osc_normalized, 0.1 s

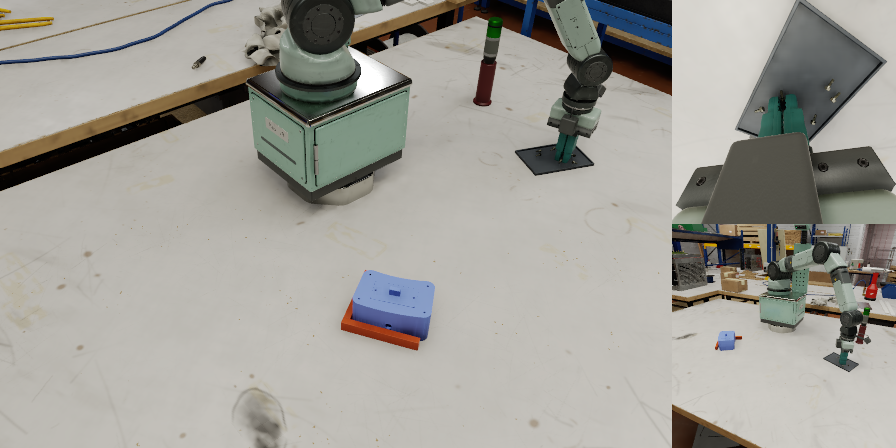R 275 454 16, 0 0 -100, -96 -28 0, 6. Camera 875 -688 816, -59 48 -65, 63 78 0

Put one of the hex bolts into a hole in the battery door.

[0.000, 0.000, 0.025, 0.000, 0.000, 0.000, 0.92]
